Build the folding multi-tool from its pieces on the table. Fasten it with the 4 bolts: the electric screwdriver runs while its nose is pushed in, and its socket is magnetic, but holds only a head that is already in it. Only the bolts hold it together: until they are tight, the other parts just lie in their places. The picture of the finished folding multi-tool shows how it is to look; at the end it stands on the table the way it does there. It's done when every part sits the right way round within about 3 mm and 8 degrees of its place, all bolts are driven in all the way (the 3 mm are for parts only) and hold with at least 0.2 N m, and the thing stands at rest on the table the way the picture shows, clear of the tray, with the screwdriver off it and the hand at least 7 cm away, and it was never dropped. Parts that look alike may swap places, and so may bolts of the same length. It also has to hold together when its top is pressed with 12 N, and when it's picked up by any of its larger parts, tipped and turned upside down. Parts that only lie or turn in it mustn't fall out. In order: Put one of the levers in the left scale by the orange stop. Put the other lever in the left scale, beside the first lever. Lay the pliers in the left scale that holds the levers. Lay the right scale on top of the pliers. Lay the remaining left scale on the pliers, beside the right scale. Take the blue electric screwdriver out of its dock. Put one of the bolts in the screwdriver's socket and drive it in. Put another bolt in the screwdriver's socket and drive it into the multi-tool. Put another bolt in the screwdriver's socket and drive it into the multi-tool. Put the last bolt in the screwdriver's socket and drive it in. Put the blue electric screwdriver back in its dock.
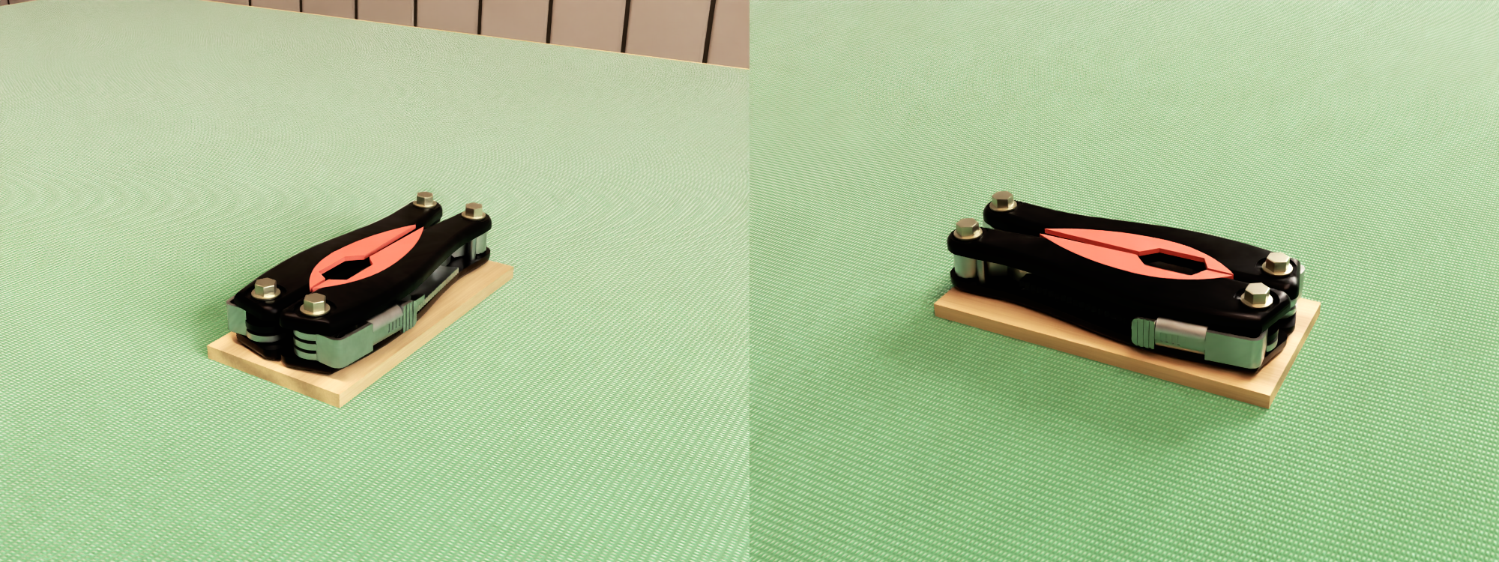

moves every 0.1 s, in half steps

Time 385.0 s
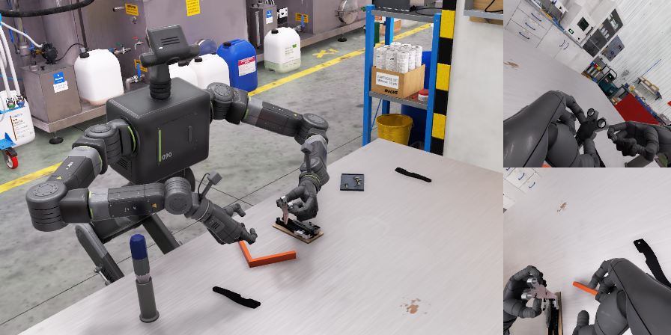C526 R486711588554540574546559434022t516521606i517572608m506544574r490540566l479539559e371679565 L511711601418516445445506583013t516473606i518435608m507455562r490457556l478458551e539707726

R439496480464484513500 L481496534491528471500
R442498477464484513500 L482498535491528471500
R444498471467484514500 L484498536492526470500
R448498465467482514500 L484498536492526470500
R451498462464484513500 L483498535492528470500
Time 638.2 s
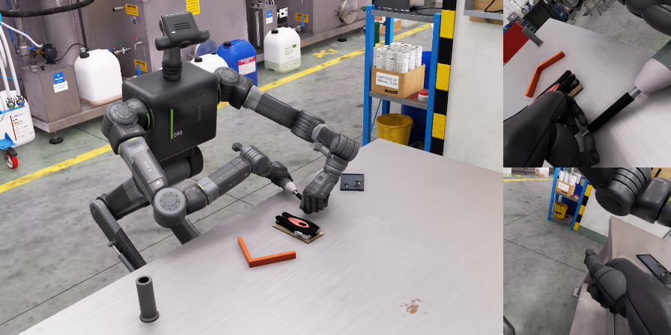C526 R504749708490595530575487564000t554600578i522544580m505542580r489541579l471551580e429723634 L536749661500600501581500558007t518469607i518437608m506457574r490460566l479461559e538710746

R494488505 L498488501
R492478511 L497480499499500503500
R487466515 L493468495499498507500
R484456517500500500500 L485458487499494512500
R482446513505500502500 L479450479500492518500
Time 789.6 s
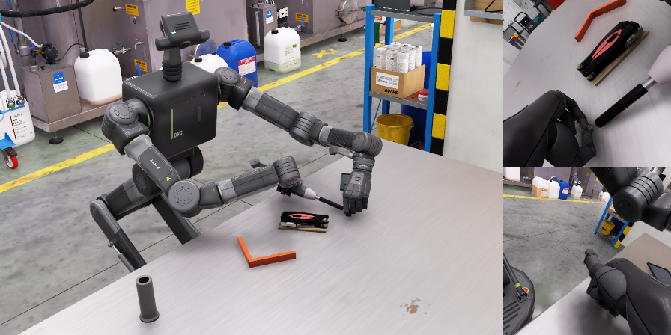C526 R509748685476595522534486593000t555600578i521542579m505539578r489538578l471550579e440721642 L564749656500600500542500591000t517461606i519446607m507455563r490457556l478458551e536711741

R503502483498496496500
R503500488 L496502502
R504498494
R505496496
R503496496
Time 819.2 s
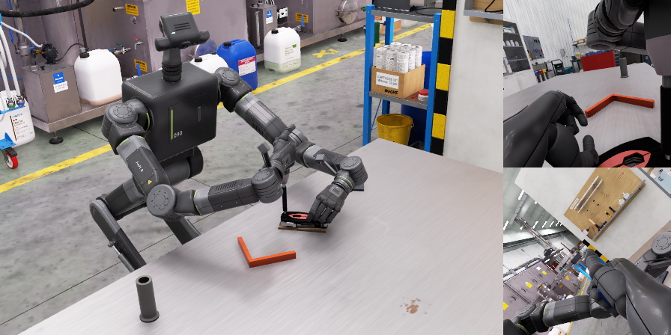C526 R506686662462493592592485536000t555600578i521542579m505539578r489538578l471550579e429716628 L528737627439575474520546586006t517468606i518437608m506457574r490459566l479461560e522718724

R498506501 Lt499501499
R498508501
hold
R500506500501500502500
hold
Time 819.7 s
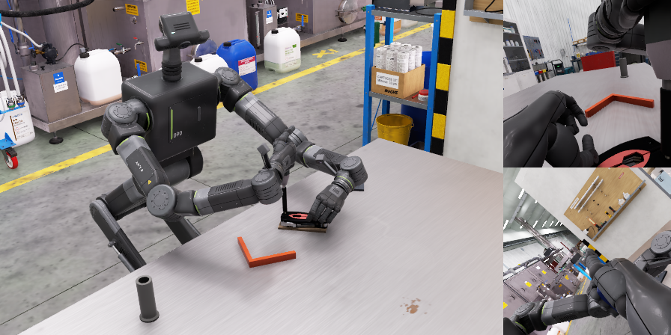C526 R505687662462494592592485536000t555600578i521542579m505539578r489538578l471550579e429716629 L528737628439575474520546586006t517468604i518437608m506457574r490459566l479461560e522718724

Lt499502500
Lt500503500
R498504501
R498506501
hold
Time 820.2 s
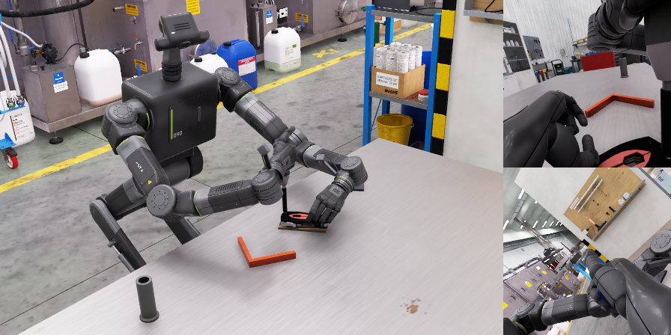C526 R505687662462493592592485536000t555600578i521542579m505539578r489538578l471550579e429716629 L528737627439575474520546586006t517468603i518437608m506457574r490459566l479461560e522718724

R500504500 Lt499503501
hold
Lt499504501
R499504503
L499502503
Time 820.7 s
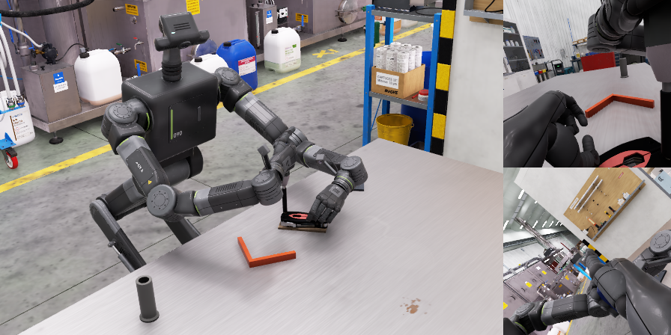C526 R506687662462493592592485536000t555600578i521542579m505539578r489538578l471550579e429716629 L528737627439575474520546586007t517469603i518437608m506457574r490459566l479461560e522718723

R499506503501500502500 Lt499505502
hold
Lt499505502
hold
R500504500 Lt498506502
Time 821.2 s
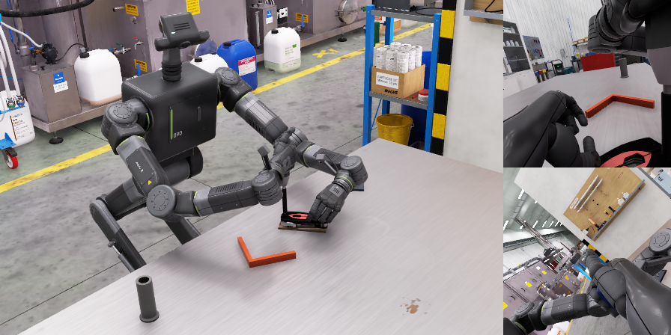C526 R505687662462493592592485536000t555600578i521542579m505539578r489538578l471550579e429716629 L528737627440575474520546586009t518471604i518437608m506457574r490459566l479461560e522717723

Lt498506501
R498504501 Lt498507502
hold
R498506501 Lt498506501
Lt498505501
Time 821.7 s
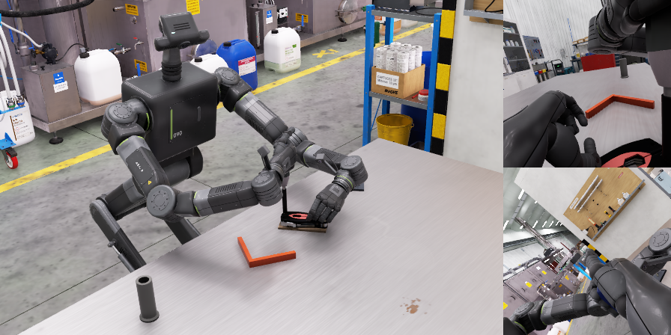C526 R505688662462493592592485536000t555600578i521542579m505539578r489538578l471550579e429716629 L528736627440575474520546586011t518473605i518437608m506457574r490459566l479461560e522717723

R501504502 Lt498504501
R501504502
hold
hold
R498506501
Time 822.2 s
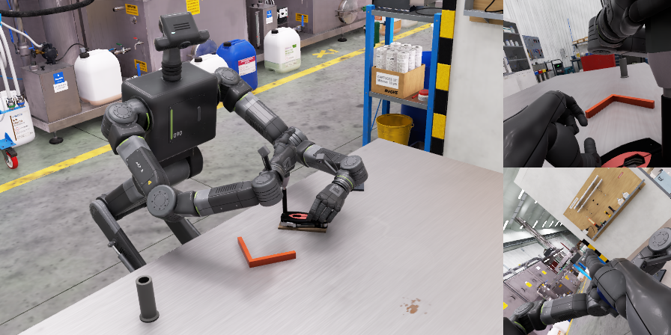C526 R506688662462493592592485536000t555600578i521542579m505539578r489538578l471550579e429716629 L528736627440575474520546586011t518473605i518437608m506457574r490459566l479461560e522717723

hold
hold
hold
hold
R501506502i500500497m500501496
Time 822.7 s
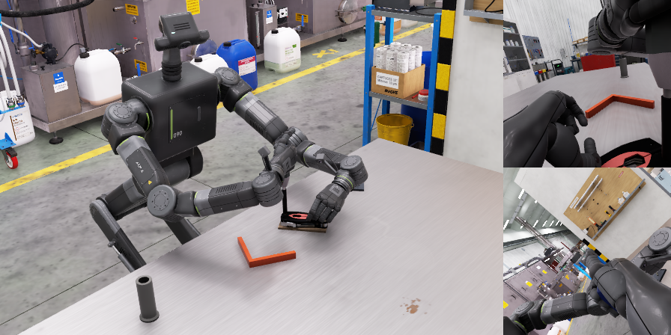C526 R505688662462493592592485537000t555600578i521542578m505539578r489538578l471550579e430717629 L528736627440575474520546586011t518473605i518437608m506457574r490459566l479461560e522717723

hold
hold
Lt499505501
hold
R498506501503500501500
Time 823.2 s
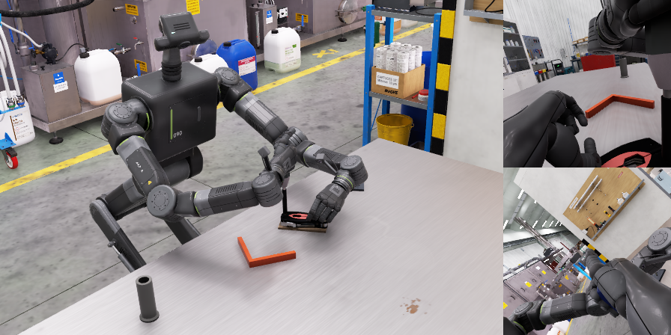C526 R506688662462493592592485536000t555600578i521541578m505539578r489538578l471550579e429717629 L528736627440575474520546586011t518473605i518437608m506457574r490459566l479461560e522717723

hold
hold
hold
hold
hold
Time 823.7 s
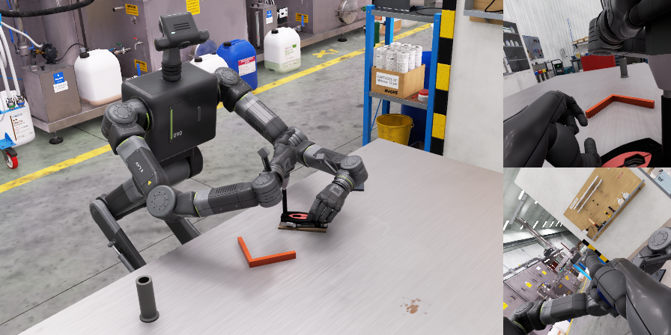C526 R505688662462493592592485536000t555600578i521541578m505539578r489538578l471550579e429717629 L528736627440575474521546586011t518473605i518437608m506457574r490459566l479461560e522717723

hold
hold
Lt499504501
hold
hold
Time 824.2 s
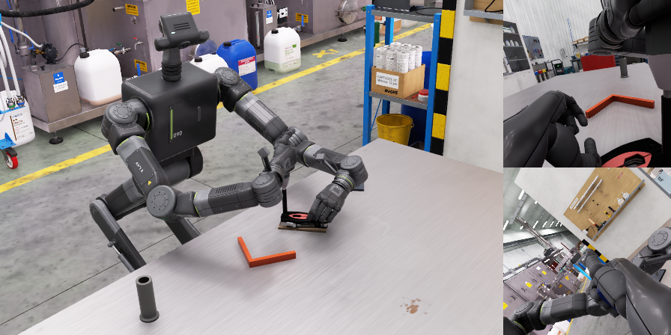C526 R505688662462493592592485536000t555600578i521541578m505539578r489538578l471550579e429717629 L528736627440575474521546586011t518473605i518437608m506457574r490459566l479461560e522717723

hold
hold
hold
hold
hold
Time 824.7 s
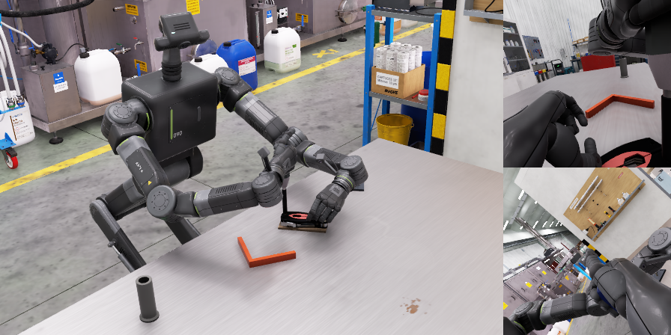C526 R505688662462493592592485536000t555600578i521541578m505539578r489538578l471550579e429717629 L528736627440575474521546586011t518473605i518437608m506457574r490459566l479461560e522717723

hold
hold
hold
Re572568627
hold
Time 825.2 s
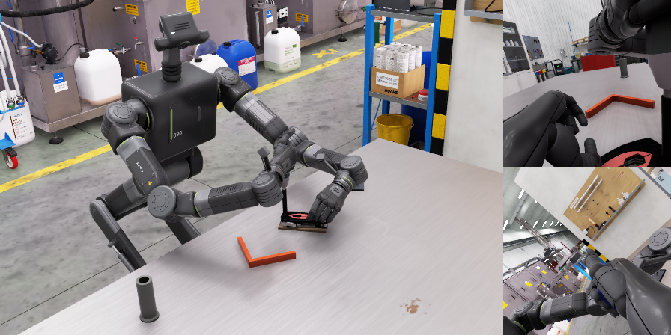C526 R505688662461494592591484537000t555600578i521541578m505539578r489538578l471550579e432719632 L528736627440575474521546586011t518473606i518437608m506457574r490459566l479461560e522717723

R502512499 Lt500504500
R501512497
Lt499504501
Rr500501496 Lt499504501
hold
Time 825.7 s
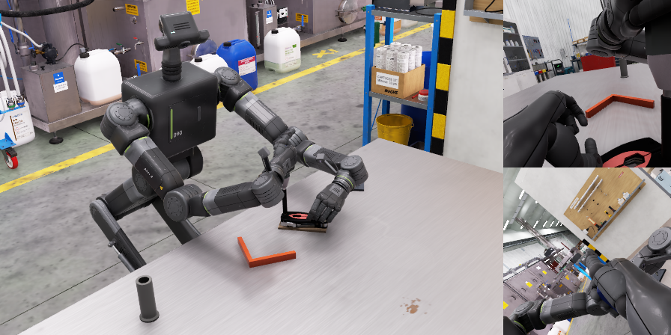C526 R505689662462493592592485536000t555600578i521541578m505539578r489538577l471550579e439725645 L529736627440575474521546586012t519474605i518437608m506457574r490459566l479461560e522717723

hold
hold
hold
hold
Lt498503501
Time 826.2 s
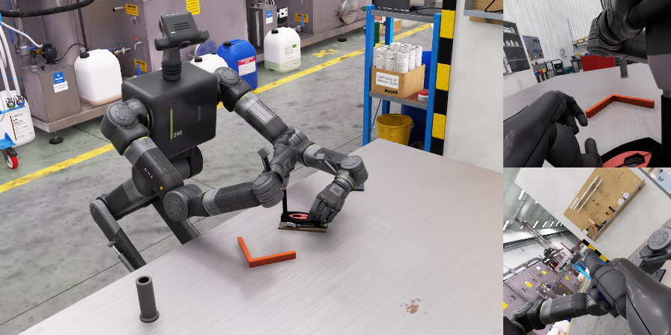C526 R505689662462493592592485536000t555600578i521541578m505539578r489537577l471550579e439725645 L529736627440575474521546586012t519474605i518437608m506457574r490459566l479461560e522717723

hold
hold
hold
hold
hold
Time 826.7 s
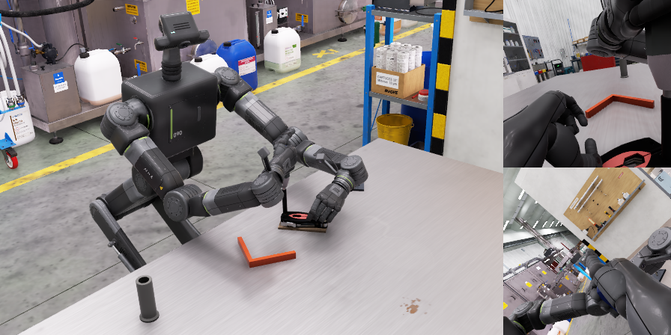C526 R505689662462493592592485536000t555600578i521541578m505539578r489537577l471550579e439725645 L529736627440575474521546586012t519474606i518437608m506457574r490459566l479461560e522717723

hold
hold
hold
hold
hold
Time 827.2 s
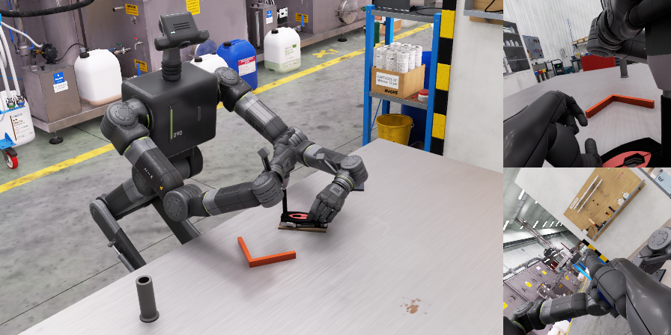C526 R505689662462493592592485536000t555600578i521541578m505539578r489537577l471550579e439725645 L529736627440575474520546586012t519474606i518437608m506457574r490459566l479461560e522717723

hold
hold
Lt498503500
hold
hold
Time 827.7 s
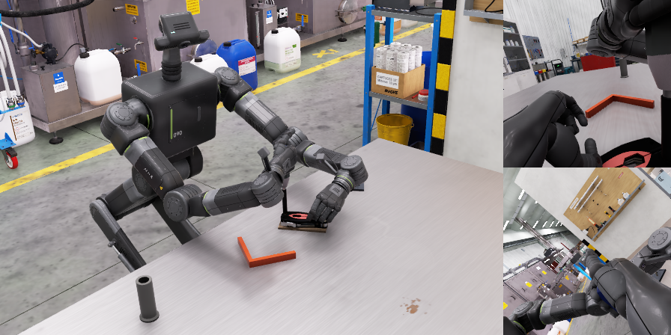C526 R505689662462493592592485536000t555600578i521541578m505539578r489537577l471550579e439725645 L529736627440575474520546586012t519474605i518437608m506457574r490459566l479461560e522717723

hold
hold
hold
L499510503t497503501
L499514503
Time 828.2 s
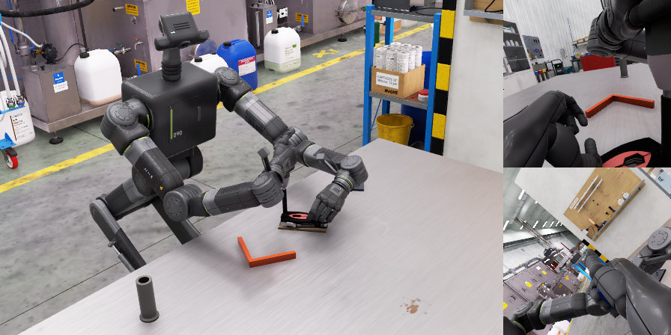C526 R505689662462493592592485536000t555600578i521541578m505539578r489537577l471550579e439725645 L529736627440575474520546586012t519474605i518437608m506457574r490459566l479461560e522717723

L499516503
L499518503
hold
L496518502
hold
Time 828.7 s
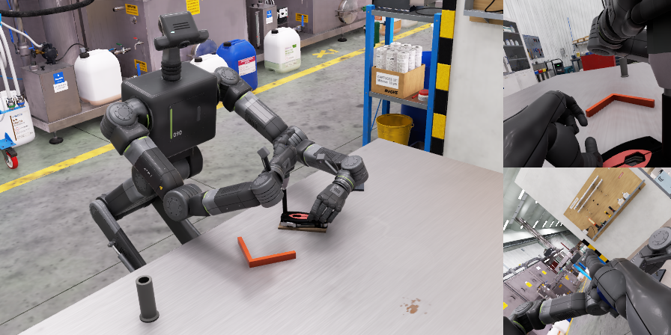C526 R505689662462493592592485536000t555600578i521541578m505539578r489537577l471550579e439725645 L529737628440576474520546587011t520473605i518437608m506457574r490459566l479461560e522716723

hold
hold
Lt495504501
R500502500
R500498500e493500495
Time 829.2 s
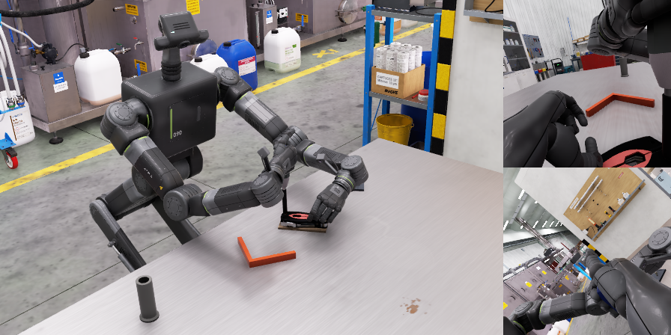C526 R505689662462493592592485536000t555600578i521541578m505539578r489537577l471550579e439725644 L529737628440576475520545587011t520473605i518437608m506457574r490459566l479461560e522716723

R500494500
R500492500e492498488 Lt494504501
R498490501
R498486501e491494486
R498480501
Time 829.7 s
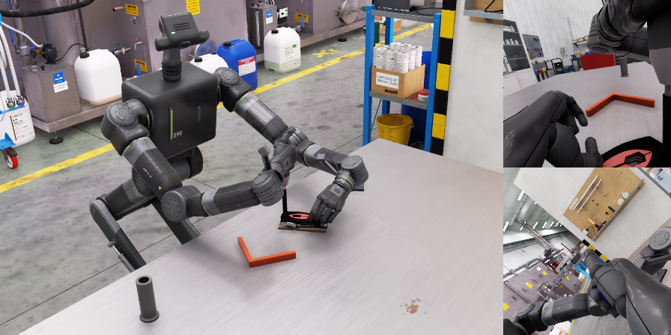C526 R506687662462492592592486536000t555600578i521541578m505539578r489537577l471550579e437724642 L529737627440576475520545587011t520473605i518437608m506457574r490459566l479461560e522717723

R498476501e494486483
R498478501 Lt493504500
R499478498e496486482
R497478499 L496510502
R497480499e494486483 L496500502t493503501e503500505
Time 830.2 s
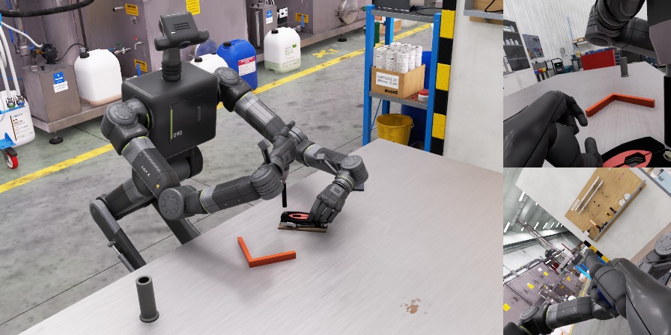C526 R505682662462492592592485536000t555600578i521541578m505539578r489537577l471550579e436721638 L529737627440576475520545587011t519473604i518437608m506457574r490459566l479461560e522717723

R498484501 L496488502t493503501
L498476501
L496470502496500502500
L495472504t503495501
L495482504t504493501
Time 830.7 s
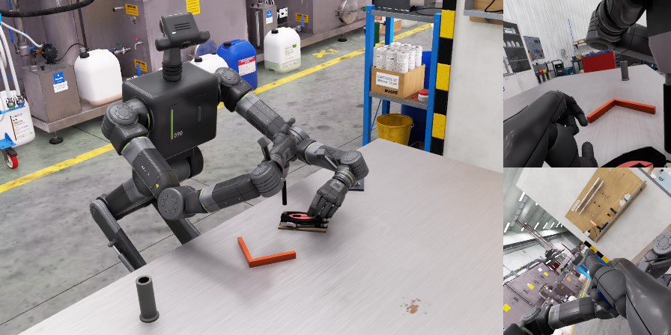C526 R505680662462491592592485536000t555600578i521541578m505539578r489537577l471550579e436720637 L529732627439575474520546586013t513475606i518437608m506457574r490459566l479461560e524716724

hold
Lt502497500
Lt501498500
Lt501499500
hold
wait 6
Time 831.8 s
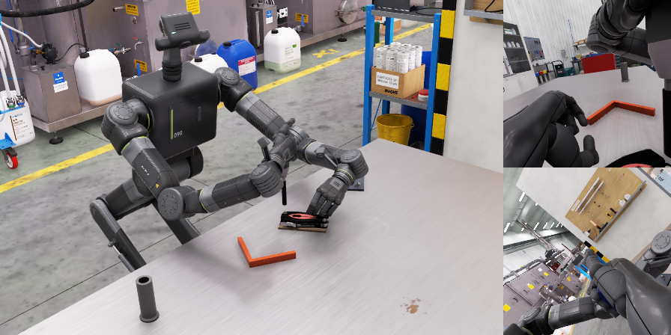C526 R505680662462491592592485536000t555600578i521541578m505539578r489537577l471550579e436720637 L529731627439575474520546586006t517468606i518437608m506457574r490459566l479461560e524716724

hold
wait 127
L502494508499502498500
L506488517500504496500
L519480535499508489500
L531476551501514484500
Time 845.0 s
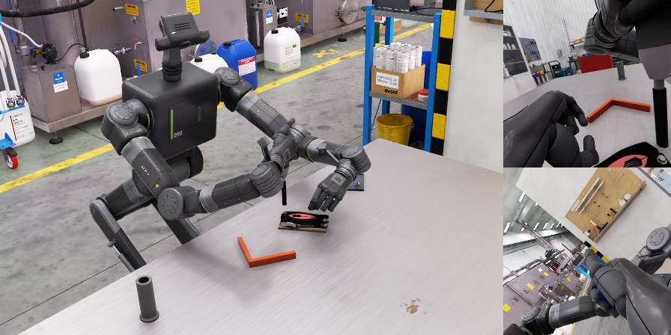C526 R505680662462491592592485536000t555600578i521541578m505539578r489537577l471550579e436720637 L531729632442578476526545585006t517468606i518437608m506457574r490459566l479461560e525716726

L539474572501518479500
L540474587499522476500
L541482595499524476500
L546488596501524475500
L548494595501524475500
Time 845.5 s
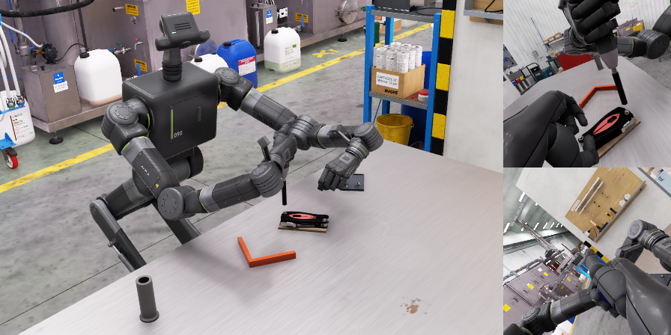C526 R506680662462491592592485536000t555600578i521541578m505539578r489537577l471550579e436720637 L543725654456589486550537578006t517468606i518437608m506457574r490459566l479461560e533712736

L544500596500524473500
L543510595500524473500
L544518592501524475500e523486549
L543526590501524475500
L543528590501524475500
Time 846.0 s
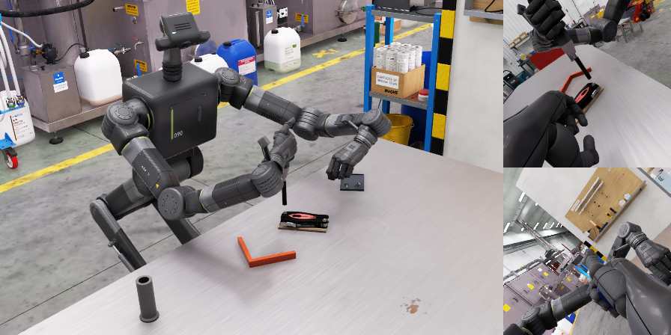C526 R506680662462491592592485536000t555600578i521541578m505539578r489537577l471550579e436721637 L555730678475597493572523566006t517468606i518437608m506457574r490459566l479461560e539710750

L541538585501524475500e515486555
L537546578501522475500
L529546566501518479500
L522542551501514484500
L514530533501510488500
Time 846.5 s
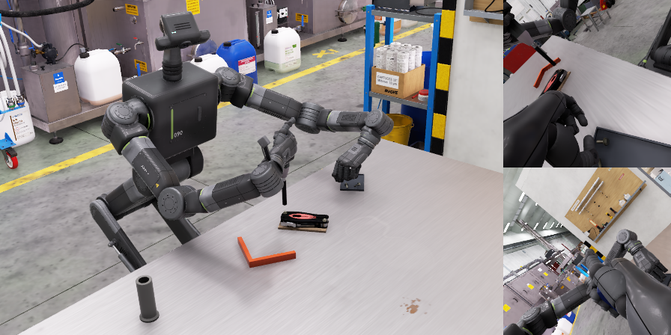C526 R506680662462491592592485536000t555600578i521541578m505539578r489537577l471550579e436720637 L565742695492600496584509553006t517468606i518437608m506457574r490459566l479461560e542709762

L506518517
L499508507501502497500
hold
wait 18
L498498501
L499502503
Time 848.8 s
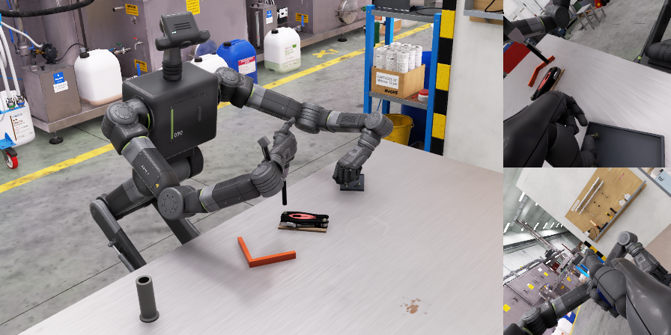C526 R506680662462491592592485536000t555600578i521541578m505539578r489537577l471550579e436720637 L565744697494600497585507552006t517468606i518437608m506457574r490459566l479461560e541710764

L499508503
L498512501
L498512501
L497510499
L498508501
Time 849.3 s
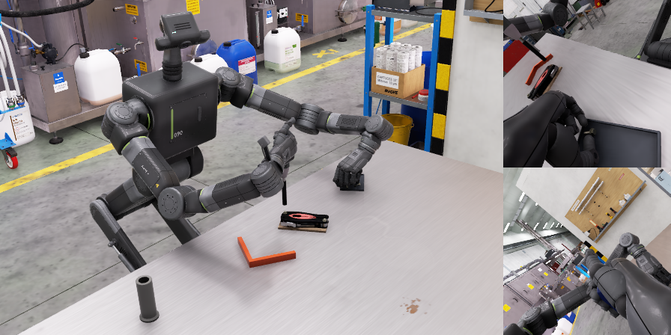C526 R506680662462491592592485536000t555600578i521541578m505539578r489537577l471550579e436720637 L566747697494600497585507552006t517468606i518437608m506457574r490459566l479461560e541711764

hold
hold
hold
hold
hold
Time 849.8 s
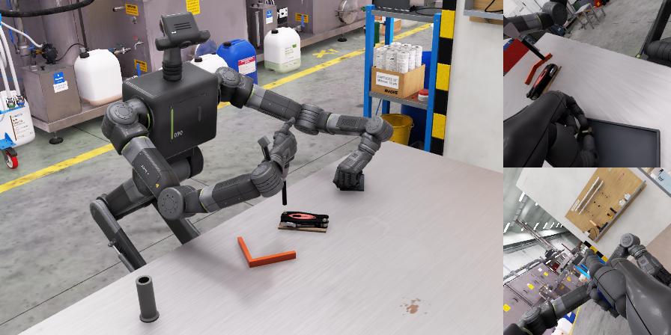C526 R506680662462491592592485536000t555600578i521541578m505539578r489537577l471550579e436720637 L566748697494600497585507552006t517468606i518437608m506457574r490459566l479461560e541711764

hold
L497498499
L497500499t500499500i500502500
Li500501500
Lt500497499i500503499m500500498r500500498l500500498
L496500500m500500497r500500497
Lm500500497l501500497
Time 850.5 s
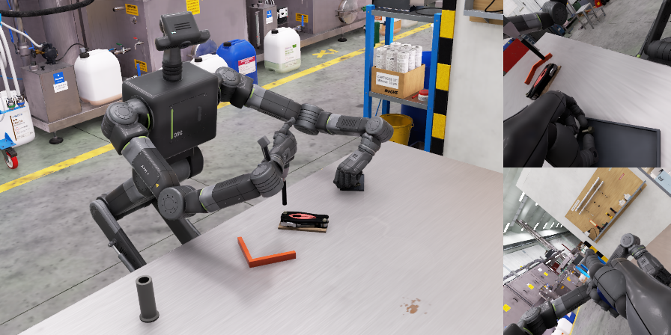C526 R506680662462491592592485536000t555600578i521541578m505539578r489537577l471550579e436720637 L566748697494600497585507552003t517466606i518440607m506457572r490459564l478461558e541711763

L498496501i500502500m500500497r500500497
L498496501t500499500m500500497r500500497l501499498
L497504499t500499500m500500497l500500498
L496506500t500498500i500502500m500500497r500499498l500499498
L498496501i500501500m500499498r500499498l500499498
